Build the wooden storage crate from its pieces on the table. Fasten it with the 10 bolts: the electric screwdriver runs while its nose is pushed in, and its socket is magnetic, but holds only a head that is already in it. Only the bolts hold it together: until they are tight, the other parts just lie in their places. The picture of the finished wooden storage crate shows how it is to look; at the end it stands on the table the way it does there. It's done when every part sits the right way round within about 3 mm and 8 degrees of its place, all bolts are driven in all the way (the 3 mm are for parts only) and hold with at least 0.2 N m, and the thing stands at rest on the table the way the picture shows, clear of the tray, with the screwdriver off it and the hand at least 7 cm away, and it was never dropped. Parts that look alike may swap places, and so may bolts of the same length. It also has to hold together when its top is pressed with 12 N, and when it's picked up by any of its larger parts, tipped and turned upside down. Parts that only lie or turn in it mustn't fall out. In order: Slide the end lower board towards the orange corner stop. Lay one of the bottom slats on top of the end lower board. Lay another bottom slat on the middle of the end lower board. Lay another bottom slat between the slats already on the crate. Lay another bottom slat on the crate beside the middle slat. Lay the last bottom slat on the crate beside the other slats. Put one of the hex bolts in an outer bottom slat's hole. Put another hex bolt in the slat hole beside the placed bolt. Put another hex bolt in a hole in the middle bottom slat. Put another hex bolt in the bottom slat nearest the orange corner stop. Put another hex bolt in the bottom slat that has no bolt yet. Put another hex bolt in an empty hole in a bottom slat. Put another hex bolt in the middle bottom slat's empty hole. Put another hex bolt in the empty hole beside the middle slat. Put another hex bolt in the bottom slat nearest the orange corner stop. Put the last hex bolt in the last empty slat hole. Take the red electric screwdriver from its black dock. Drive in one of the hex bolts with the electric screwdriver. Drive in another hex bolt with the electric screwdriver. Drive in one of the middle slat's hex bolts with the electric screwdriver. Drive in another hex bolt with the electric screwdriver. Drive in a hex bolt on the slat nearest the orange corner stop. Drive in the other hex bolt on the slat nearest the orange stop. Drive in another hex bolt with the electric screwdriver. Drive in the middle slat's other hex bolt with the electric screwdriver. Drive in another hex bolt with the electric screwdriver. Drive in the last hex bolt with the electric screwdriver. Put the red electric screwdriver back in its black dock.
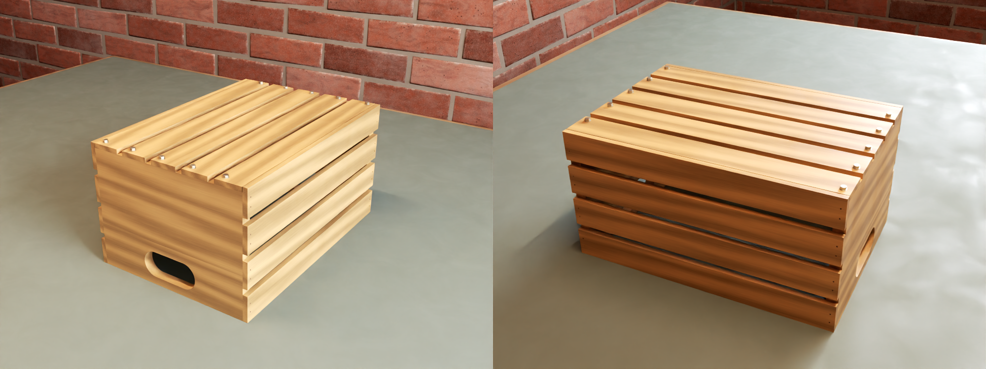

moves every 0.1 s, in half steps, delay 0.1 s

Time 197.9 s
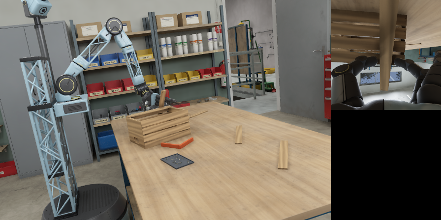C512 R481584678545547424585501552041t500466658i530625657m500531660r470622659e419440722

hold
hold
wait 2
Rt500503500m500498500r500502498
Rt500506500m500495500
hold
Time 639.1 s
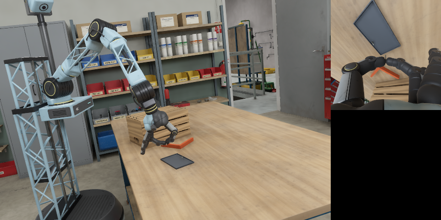C512 R485596553529594521406523525000t500487658i530615665m500510661r470614666e419452610

R433432546539534478500
R432434550541532479500
R432434553542530481500
R434438554544528482500
R435440553548528483500
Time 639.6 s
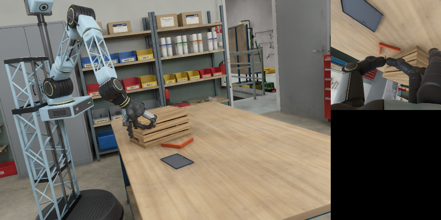C512 R470580565551578537422525557000t500487658i530615665m500510661r470614666e401437604

R438444555551526483500
R443450559554524483500
R446458562555522484500
R453466565557518485500
R462480567557516485500
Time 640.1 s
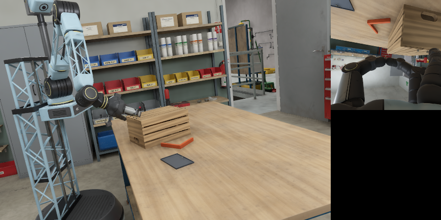C512 R453565583573545552442499582000t500488658i530615665m500510661r470614666e384431596

R476498572558514486500
R491518570553510487500e522562440
R510538563543506489500
R521548549532502493500
R523544532522500495500
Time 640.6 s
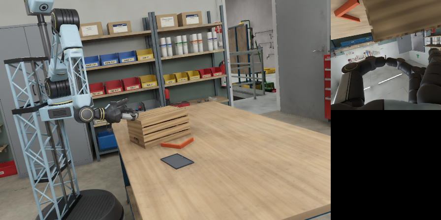C512 R452568599580517557449471581000t500488658i530615665m500510661r470614666e387442585

R516530518
R508516509504500498500
hold
hold
hold
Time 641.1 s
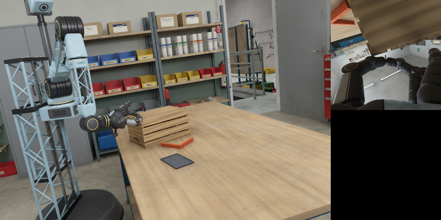C512 R455573602581511558448466578000t500488658i530615665m500510661r470614666e392452579

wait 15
Rm500498499
hold
R500500500495496496500
R498500499492492494500
R500500497486488491500
R501500498483484489500
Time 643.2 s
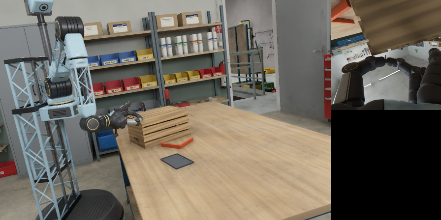C512 R455574602579511560445469578000t500488658i530615665m500510661r470614666e392452579

R502500501483480486500
R500502500480478483500
R498502499480480483500
R500500500482482485500
R500500500483484489500
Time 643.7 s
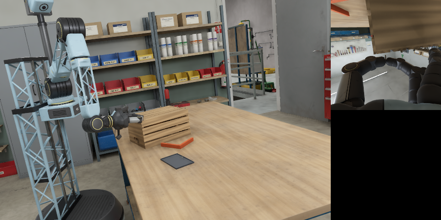C512 R455574602569512572429493570000t500488658i530615665m500510661r470614666e394454579

R499502502485486490500
R497502503491490492500
R496504505495494496500
R497502503497496497500
hold
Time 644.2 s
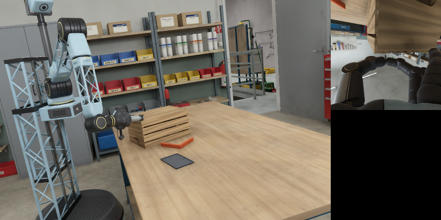C512 R454575603562515577422504562000t500488658i530615665m500510661r470614666e395454580

R500500500500500500500
hold
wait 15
R500502503
R500506503
R500508500
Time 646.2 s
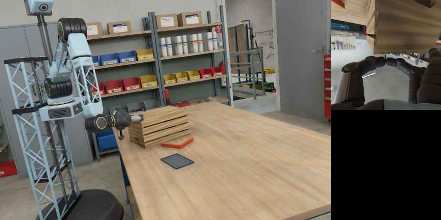C512 R454575603562515577422505562000t500488658i530615665m500510661r470614666e395454579

R500506500
R500502500
hold
hold
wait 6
R500504500
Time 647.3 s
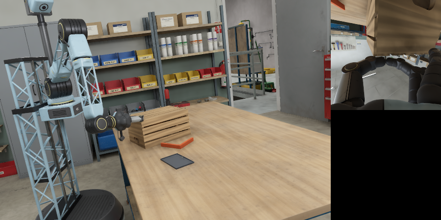C512 R454576603562515577422505562000t500488658i530615665m500510661r470614666e395455579

R500506500
hold
hold
hold
hold
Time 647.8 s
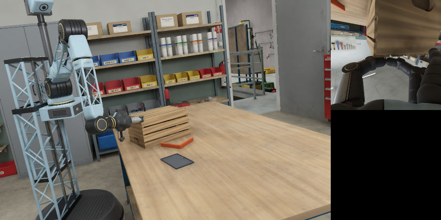C512 R454577603562515577422505562000t500488658i530615665m500510661r470614666e396456579

hold
hold
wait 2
Rt500501499m500499499r500503498
Rt500501500m500499500r500501500
Rt500499500m500501500
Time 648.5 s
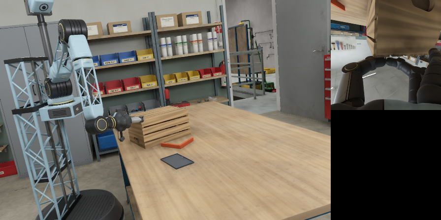C512 R454577603562515577422505562000t500488658i530615665m500510661r470614666e396456579

hold
Rt500498500m500502500
Rt500496500i500503498m500504500r500503498
Ri500506495r500507495
Ri500507494r500508494
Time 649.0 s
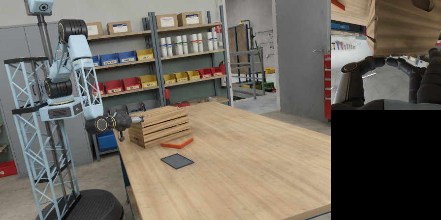C512 R454577603562515577422505562004t500485658i530616664m500513661r470616664e396456579

Ri500506495r500506495
Ri500505496r500505496
Rr500503497
hold
Rr500502498
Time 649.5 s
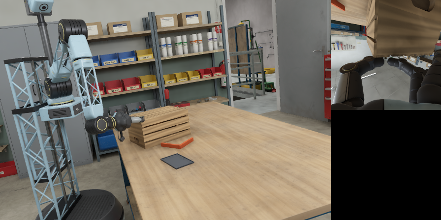C512 R454577603562515577422505562007t500484658i530625657m500514661r470622659e396456579

Rr500504496
hold
hold
Rr500503497
hold
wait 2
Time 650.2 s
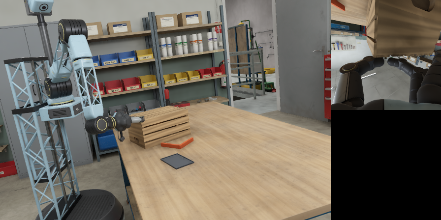C512 R454577603562515577422505562007t500484658i530625657m500514661r470621660e396456579

Rr500503497
hold
hold
Rr500503497
hold
Rr500503497
Rr500503497
Rr500506494
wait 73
R498500499498500499500
R497494495491498495500
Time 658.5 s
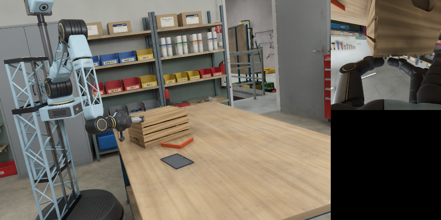C512 R454577603562515577422505562007t500484658i530625657m500514661r470619662e395456579

R496486489481498489500
R500482482470494483500
R502484476464492478500t500501500m500499500
R509490471457490474500
R516494469452488473500
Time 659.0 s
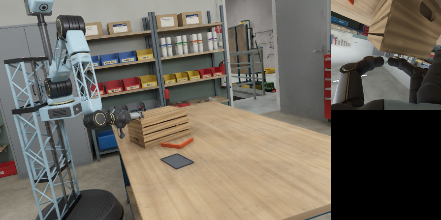C512 R454574598561524575422531554007t500484658i530625657m500514661r470619662e392448582

R520496470451484472500
R521500468451482472500
R523502467451482472500
R524506468451480474500e508484522
R529508469452478476500
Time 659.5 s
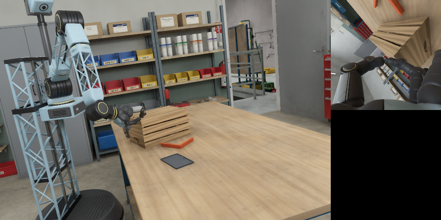C512 R459574589559540570430569519005t500484658i530625657m500513661r470619662e392443587

R531510469452476476500
R529510469452474476500
R529510469452472476500
R531512469454472477500
R533514470456470478500
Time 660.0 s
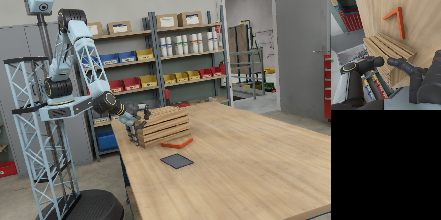C512 R467578581553557563450581470005t500485658i530625657m500513661r470619662e394442591

R532514472454468480500
R531514469456468481500
R530516470457466482500
R532518472457464482500
R533520470457462482500
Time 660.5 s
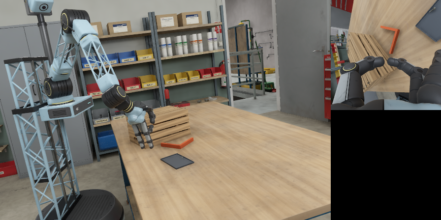C512 R476582572547570553481567428005t500485658i530625657m500513661r470619662e398443593

R533520470458460485500
R533520470459460487500
R532520472461458488500
R530520470462458489500
R532522472462456489500
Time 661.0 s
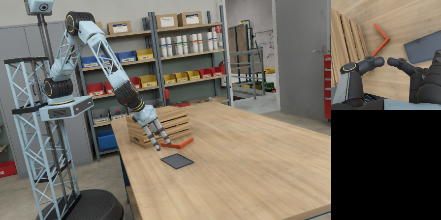C512 R484588564539582542521536409005t500485658i530625657m500513661r470619662e404447594

R533524473462456492500
R533524473464454493500
R533526473465452495500e536524517
R533528476464452496500
R533528476466452497500
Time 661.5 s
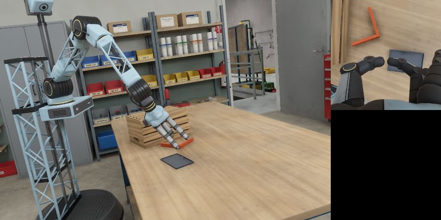C512 R493595556530591529561504421005t500485658i530625657m500513661r470619662e412454597

R531528476467452499500
R529530475469450500500
R530532480470450501500
R528534479471450504500
R527536481472448505500
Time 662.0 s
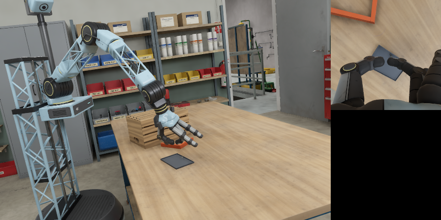C512 R501603550521597514590486459005t500485658i530625657m500513661r470619662e420463599

R523536485476452506500
R516534490479458506500
R509530495483468504500
R505522497486478504500
R501514498493488502500
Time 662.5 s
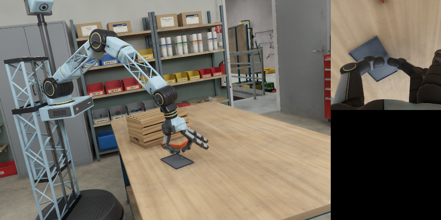C512 R505611546513599503599487497005t500485658i530625657m500513661r470619662e426470601

hold
hold
hold
hold
hold
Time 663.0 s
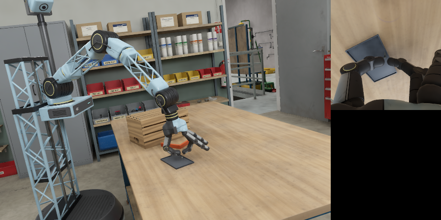C512 R506613546512599501599488503005t500485658i530625657m500513661r470619662e427471602

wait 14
R500506500499498502500
R500512500499496502500
R500516500500494500500
R498512499
R498510499500498500500
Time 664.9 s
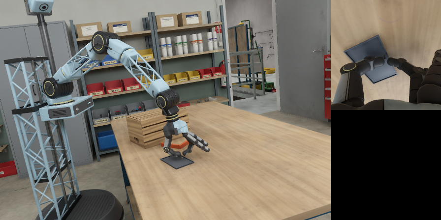C512 R506616546512599501599488505005t500485658i530625657m500513661r470619662e428473601

R502508501500498500500
hold
hold
hold
hold
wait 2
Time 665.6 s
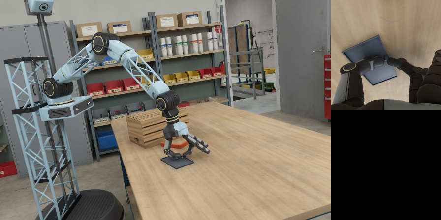C512 R506617546512599501599488506005t500485658i530625657m500513661r470619662e428474601

hold
Rt500501500m500498500
Rt500504500m500495500
Rt500505500m500494500
hold
Rt500500499m500498499
Rt500501498i500497503m500497498r500504496
Ri500495504r500503498
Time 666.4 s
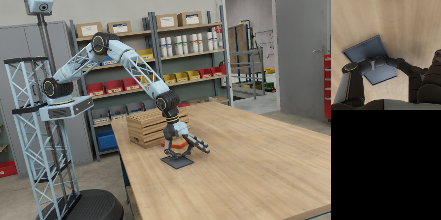C512 R506617546512599501599488506000t500487658i530624657m500509661r470619662e428474601

Ri500495504m500498499r500502498
Rt500501499r500502498
Ri500496503
Rr500496503
hold
R497500500r500496503
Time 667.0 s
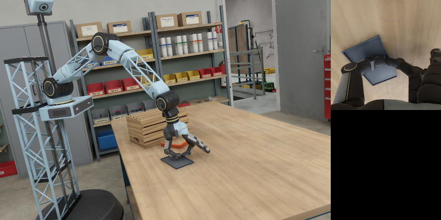C512 R506617546512599501599488506000t500486658i530617663m500509660r470619662e428474601

R494500500i500499501
R491500498
R490500497
R491500498
R496500499
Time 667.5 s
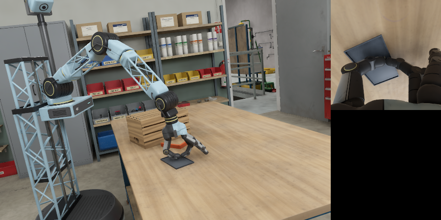C512 R504617545512599501599488506000t500486658i530616664m500509660r470616664e427473600

hold
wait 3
Rm500499499
Rt500500501m500499500
Rt500499500m500501500
hold
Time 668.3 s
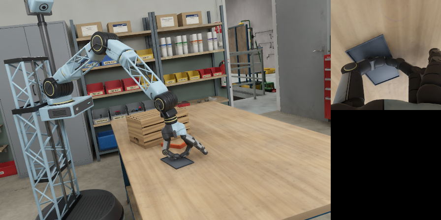C512 R504617545512599501599488506000t500486659i530616664m500509660r470616664e427473600

Rt500498500m500502500
Rt500497500i500504497m500505500r500504497
Ri500506495r500506495
Rt500499500i500507494r500507495
Rr500505496
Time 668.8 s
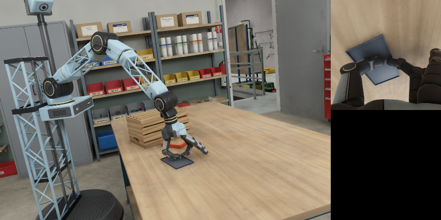C512 R504617545512599501599488506007t500483659i530620661m500513660r470620661e427473600

Ri500503497
Rt500500499i500502498r500501499
Rr500501499
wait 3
R500498500
R500494500
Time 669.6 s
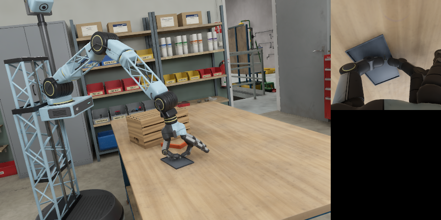C512 R504617545512599501599488506007t500484658i530624657m500514661r470624657e427473600

R500488500
R500486500
R500488500
R500494500
hold
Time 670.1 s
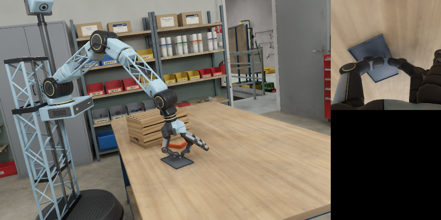C512 R504614545512599501599488506007t500484658i530624657m500514661r470624657e426471600

hold
hold
R500498500
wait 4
R500504500500492500500m500498499
R499508502500480497500t500501500i500497503m500497499r500497503
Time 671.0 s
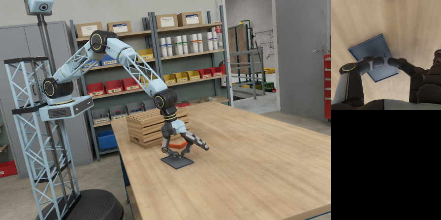C512 R504614545512599501599488507007t500484658i530624657m500514661r470624657e426471600

R499510502500474497500i500496504r500495505
R499510502501474498500i500495504
R500510500501478498500i500502498m500501500r500502498
R500508500501482498500
R498504499500488500500
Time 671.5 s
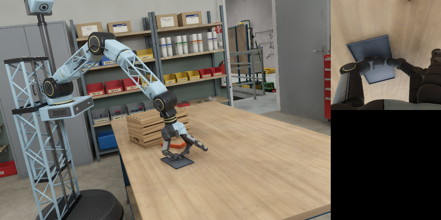C512 R504617546513599504595486528004t500484658i530621660m500512660r470621660e424473595

R500502503
hold
Rt500501500
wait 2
Rt500500501
hold
Rt500503500m500496500
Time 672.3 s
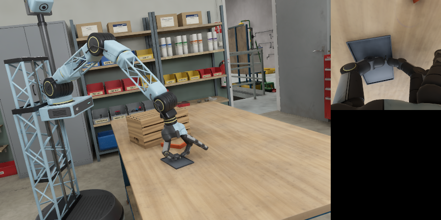C512 R504617546513599505594487531004t500485658i530624657m500513660r470624657e424474595

R500500500t500505500m500495500
hold
Rt500501500m500499500
Rt500500499i500498502m500498498r500498502
Ri500495504r500495504
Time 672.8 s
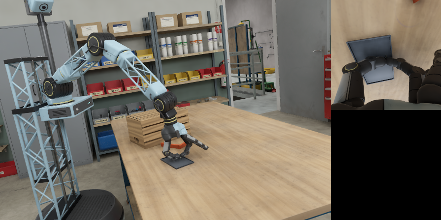C512 R504617546513599505594487531000t500488658i530624657m500511660r470624657e424474595

Ri500494505r500494505
Ri500494505
Ri500495504r500495504
hold
hold
